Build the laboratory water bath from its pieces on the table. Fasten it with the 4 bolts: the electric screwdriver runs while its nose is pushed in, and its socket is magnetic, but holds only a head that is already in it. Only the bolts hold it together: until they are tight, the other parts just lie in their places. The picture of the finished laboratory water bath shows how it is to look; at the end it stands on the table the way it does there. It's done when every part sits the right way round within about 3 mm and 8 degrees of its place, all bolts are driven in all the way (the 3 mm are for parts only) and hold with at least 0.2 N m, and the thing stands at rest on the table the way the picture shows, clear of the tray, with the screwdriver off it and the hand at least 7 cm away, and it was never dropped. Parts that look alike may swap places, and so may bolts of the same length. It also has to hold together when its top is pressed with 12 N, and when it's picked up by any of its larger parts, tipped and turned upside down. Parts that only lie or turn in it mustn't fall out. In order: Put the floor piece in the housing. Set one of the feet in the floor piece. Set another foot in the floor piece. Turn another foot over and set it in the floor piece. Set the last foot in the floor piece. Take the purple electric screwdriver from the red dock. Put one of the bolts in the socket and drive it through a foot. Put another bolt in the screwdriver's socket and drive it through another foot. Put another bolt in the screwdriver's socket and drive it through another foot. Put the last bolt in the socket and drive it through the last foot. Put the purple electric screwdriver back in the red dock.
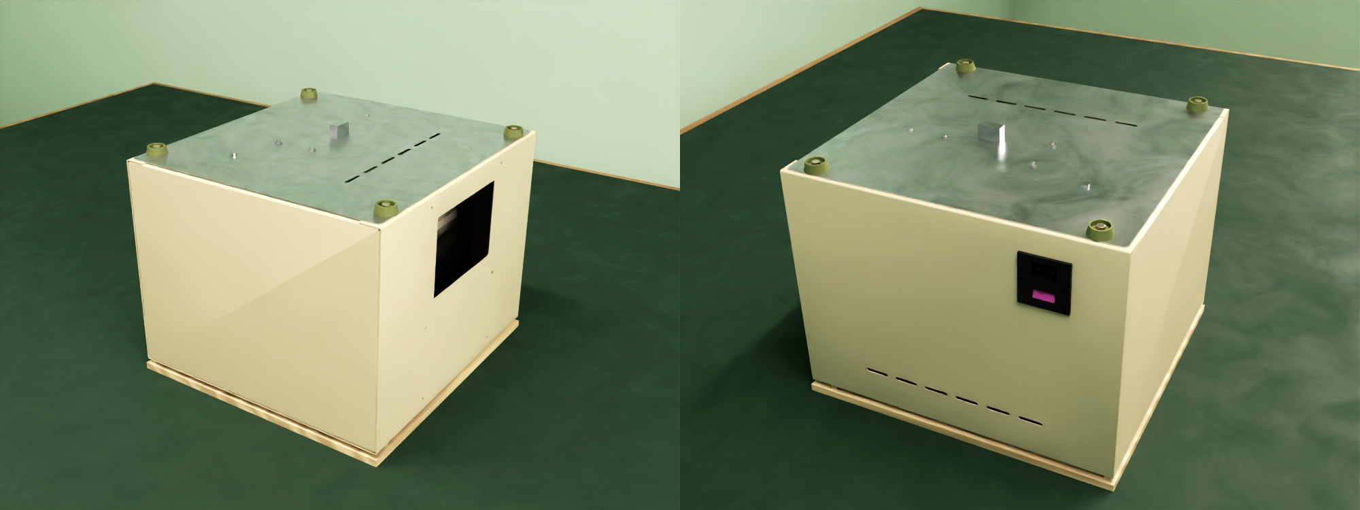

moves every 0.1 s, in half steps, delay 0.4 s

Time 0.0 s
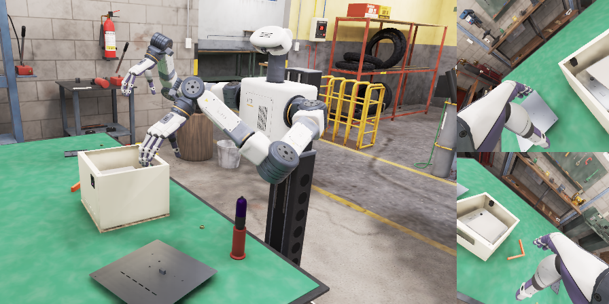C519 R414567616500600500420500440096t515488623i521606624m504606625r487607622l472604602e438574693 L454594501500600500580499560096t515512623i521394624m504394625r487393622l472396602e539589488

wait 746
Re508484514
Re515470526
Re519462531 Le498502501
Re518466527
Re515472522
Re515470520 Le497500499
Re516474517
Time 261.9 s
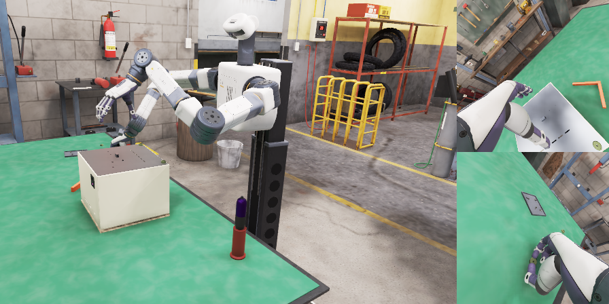C519 R371664683500600501408499539004t518533606i518559607m506545564r490542558l478541552e419571739 L407580560500600500590500544096t515512623i521394624m504394625r487393622l472396602e487576531

hold
hold
Li499500500m500504500
Li498500500m500524497r500516501l500505502
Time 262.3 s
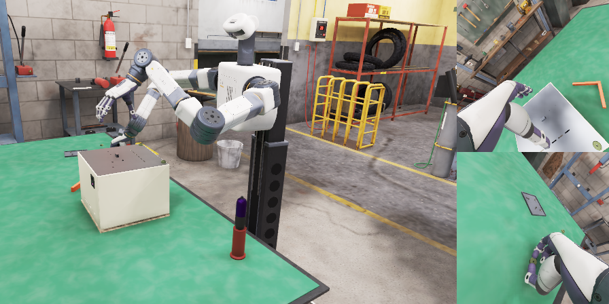C519 R371664683500600501408499539004t517533606i518559607m506545564r490542558l478541552e419571739 L407580560500600500590499544096t515512623i521394624m504394625r487393622l472396602e487576531

Li496500500m501550480r500543492l502529507
Li495500500m502555456r502562465l506558491
Lm502534457r503548448l507558463
Lm501512474l505533455
Lm500503492l501507467
Lm500501495r500500495l500500489
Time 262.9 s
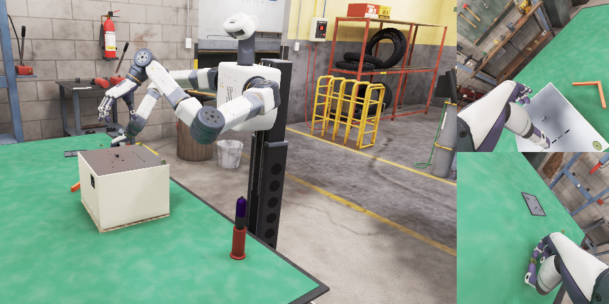C519 R371664683500600501408499539004t517533606i518559607m506545564r490542558l478541552e419571739 L407580560500600500590499544078t515512623i517394624m505444605r488439612l474428608e487576531

Lr500499495l500500495
Lt500496501i500504501r500499496
Lt500488501i500512501l500499498
Ri501496498 Lt500487501i500512500
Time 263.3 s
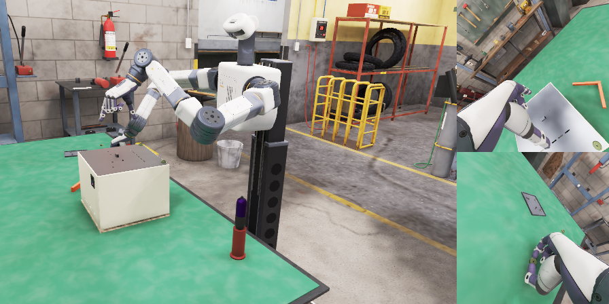C519 R371664683500600501408499539004t517533606i518559607m506545564r490542558l478541552e419571739 L407580560500600500590500544071t515512623i515396624m506456578r490461570l479461563e487576531

Lt500488499
Lt500490493i500509488
Lt500488485i500512482
Lt501489484i501510484
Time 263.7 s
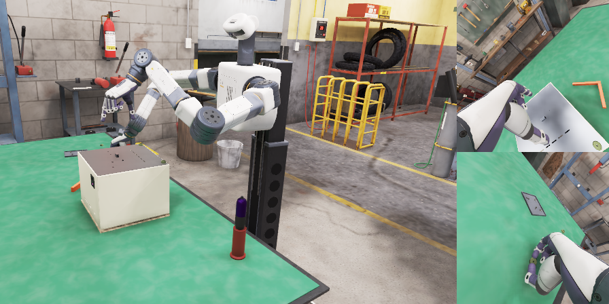C519 R371664683500600501408499539004t517533606i518560607m506545564r490542558l478541552e419571739 L407580560500600500590500544054t515502624i515408626m506456575r490460566l478461560e487576531

Lt501489488i501509492
Lt501488495i501510499
Lt501490498i501505500
Lt500497500i500505500
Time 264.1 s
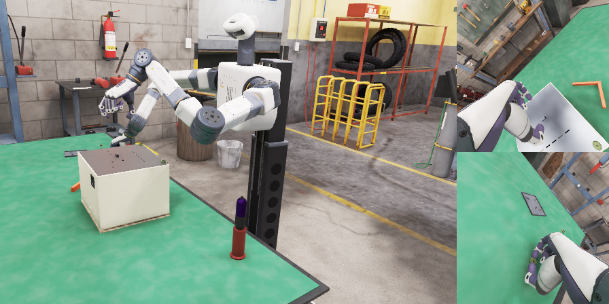C519 R371664683500600501408499539004t517533606i519560607m506545564r490542558l478541552e419571739 L407580560500600500590499544032t516487611i516422609m506456575r490460566l479461560e487576531

hold
hold
Lt500498500i500502500
Rt500501499 Li500501500
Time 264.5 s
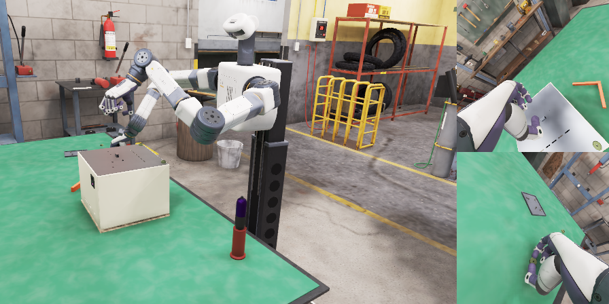C519 R371664683500600501408499539004t517533606i519560607m506545564r490542558l478541552e419571739 L407580560500600500590499544017t517476606i517430608m506456575r490460566l479461560e487576531

Lt501497500
Lt500499499i500503499m500500499
Lt500496498i501507497m500500497r500500497l500500498
Rt500501500 Lt500493497i501509496m500500497l501500497
Lt500500501i499498501m500500501r500500501l500500501
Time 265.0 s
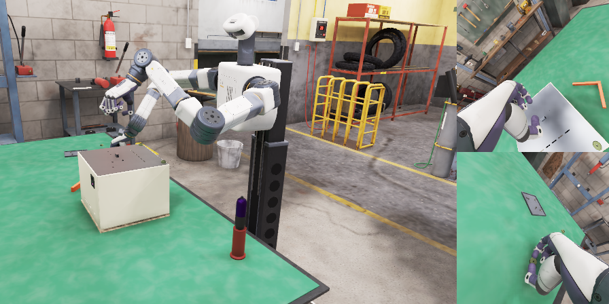C519 R371664683500600501408499539004t517533606i519560607m506545564r490542558l478541552e419571739 L407580560500600500590499544015t517474607i517433608m506456575r490460566l479461560e487576531

Lr500500502l500500502
hold
hold
Li500499500
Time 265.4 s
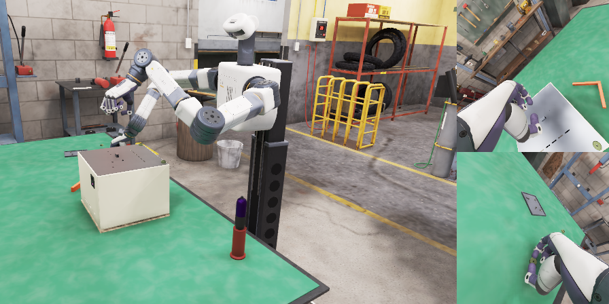C519 R371664683500600501408499539004t518533606i519560607m506545564r490542558l478541552e419571739 L407580560500600500590499544006t517469604i518440605m506456572r490460564l479461557e487576531

hold
hold
hold
hold
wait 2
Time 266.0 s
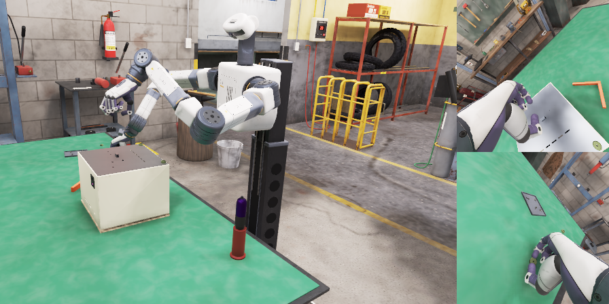C519 R371664683500600501408499539004t518533606i519560607m506545564r490542558l478541552e419571739 L407580560500600500590499544013t517473607i517433608m506456574r490460566l478461560e487576531

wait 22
R500500500 L498500501501500502500
R500486500498500501500 L495496509503504507500
R500470496496500502500 L493494514506506515500
R503452486489496505500t500502499 L491490519511508521500
R506442472480492508500i500497499 L491490519514508523500
R508434462470490512500e522478537 L491492519514508523500
R508430456464490513500 L491494519514510523500
R509432453463488509500 L491494519514510523500
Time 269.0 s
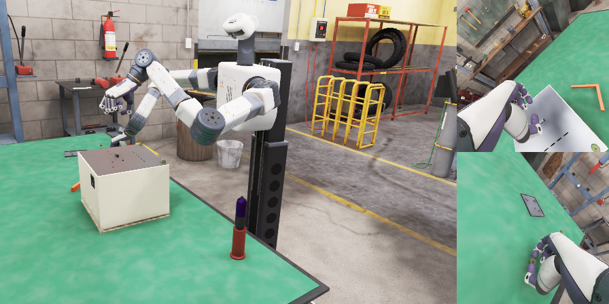C519 R371660682499600499408499539004t518532607i519559607m506545564r490542558l478541552e420570741 L405579562494600503591504541013t517473607i517433608m506456574r490460566l478461560e488578530

R509432453461488505500 L491494519515510522500
R510430450460488503500t500503498 L493494520515508522500
R508432451461488501500 L493494520515508520500
R508434451462488498500e517486521 L491492519517508519500
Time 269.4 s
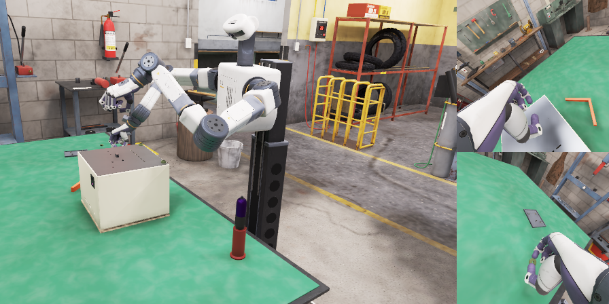C519 R372649675492598481406499534004t518532607i518559607m506545564r490542558l478541552e423567747 L403577566481597512592514537013t517473607i517433608m506456574r490460566l478461560e490583530

R506434452462488496500 L487494521517510521500
R504434453461490495500 L487494521517510521500
R504436453462488492500 L489494520518508518500
R503436455462488487500 L490492517518508518500e516524507
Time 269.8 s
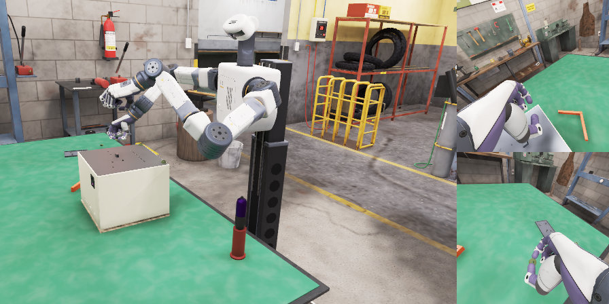C519 R374633663493588453403505524004t518532607i518559607m506545564r490542558l478541552e429564754 L401575571467591524591525533013t517473607i517433608m506456574r490460566l478461560e494590530

R504436453462488486500 L488492518518510518500
R506436452463488485500 L488492518520510518500
R509438449466488481500 L489494520522508517500
R507436449467488479500 L489494520522508517500
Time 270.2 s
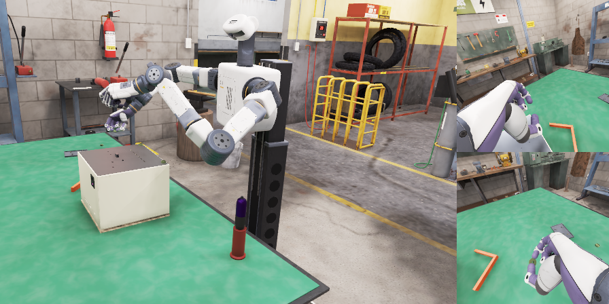C519 R375620652501573432402515514004t518532607i518559607m506545564r490542558l478541552e431562756 L398574575457582537589533531013t517473607i517433608m506456574r490460566l478461560e496596532

R507436449469488476500 L489494520519508516500
R505436450470488475500 L488494518521510515500
R506436448473488472500 L487494516521510515500
R505438448474490469500 L487496516521508515500
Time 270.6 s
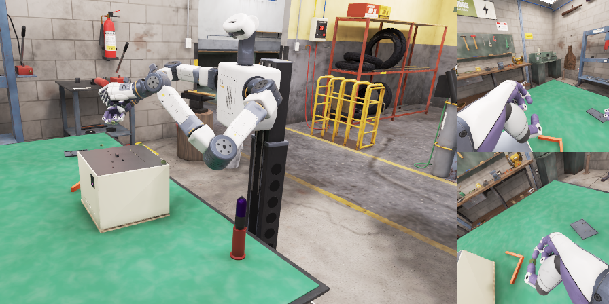C519 R377608643513556418404526503004t518532607i518559607m506545564r490542558l478541552e430560755 L396572579451572549587538530013t517473607i517433608m506456574r490460566l478461560e498600533

R502438447476488469500 L487496521523508514500
R502436447480488467500 L487494521522508512500
R505434448482488466500 L486496519522508512500
R506434448483488464500e472496458 L485494517524510512500
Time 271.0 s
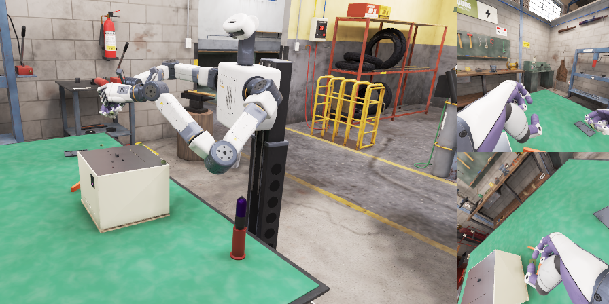C519 R379594633528535410410542488004t518532607i518559607m506545564r490542558l478541552e427559751 L393570583448559562585543531013t517473607i517433608m506456574r490460566l478461560e499606537

R506434448485488463500 L487496516524510510500
R506432446489488463500 L487492516524508510500
R506432446491490463500t500503497i500498499 L487496516524508510500
R506434446493490462500 L485496517525508509500
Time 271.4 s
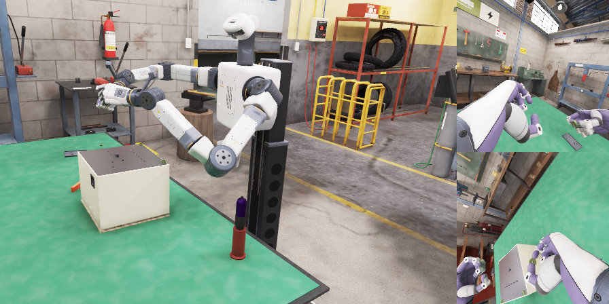C519 R380580622540514410422558474004t518532607i518559607m506545564r490542558l478541552e421559744 L390568588447543573583546533013t517473607i517433608m506456574r490460566l478461560e498611541

R505446450495488463500 L486496519525508509500
R507474458499488461500t500502498 L487494521525510507500
R505502470502490462500 L487494521525510507500
R504528483503492471500e490530472 L487494521524508505500
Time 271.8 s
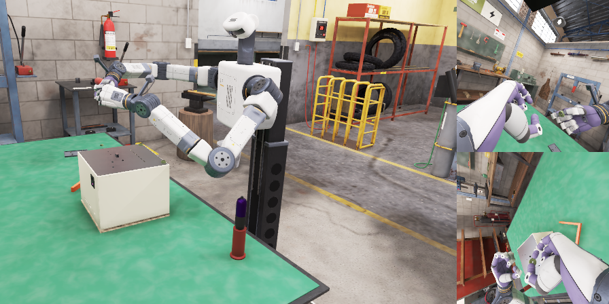C519 R382564610549493413444574462004t518533607i518559607m506545564r490542558l478541552e414558731 L387567592450525583582546535013t517473607i517433608m506456574r490460566l478461560e497614547

R500534496501494480500 L486496519521506504500
R498526501500496489500e499530492 L492496512
L498496505505502502500
Ri501496499
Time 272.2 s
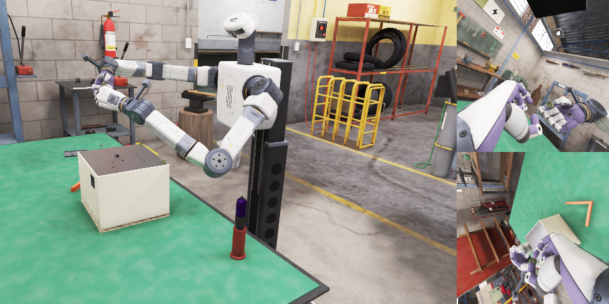C519 R383560602552479417468586459004t518533606i518560607m506545564r490542558l478541552e411560723 L385565596455508589582544538013t517473607i517433608m506456574r490460566l478461560e495617552

L502502499
R500500500
hold
hold
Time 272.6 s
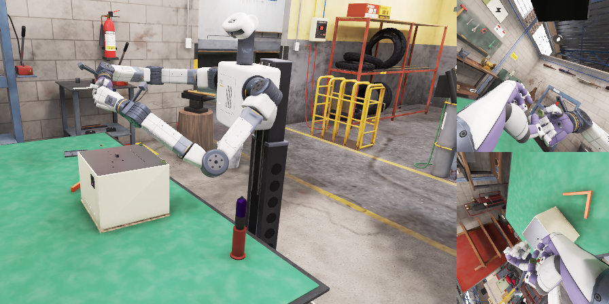C519 R383564602552476418475587458004t518533606i518560607m506545564r490542558l478541552e410563721 L383564598457500590582542539013t517473607i517433608m506456574r490460566l478461560e494617555

hold
hold
hold
hold
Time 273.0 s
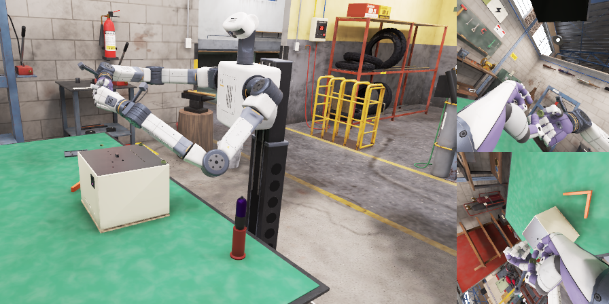C519 R383564602552476418475587458004t518533606i519559608m506545564r490542558l478541552e410563722 L383564598457500590582542539013t517473607i517433608m506456574r490460566l478461560e494618555

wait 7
L499500503499498498500
L496502512494494496500
L497500523490490496500
L495500530488486496500e490504506
L493500529490486496500
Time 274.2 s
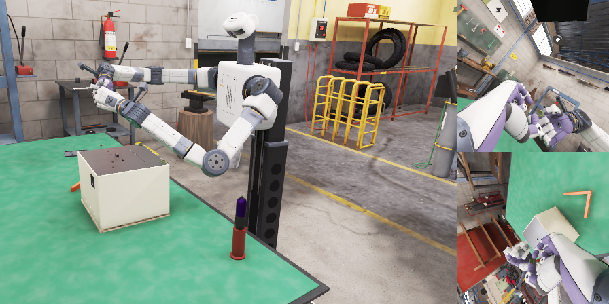C519 R383564602552476418475587458004t518533606i519559608m506545564r490542558l478541552e410563722 L384564598457500590582542539013t517473607i517433608m506456574r490460566l478461560e494618555

L490500524e486504514
L490500517e491494504
Rt500502499 L492502512e493490494
L494502507e495492493
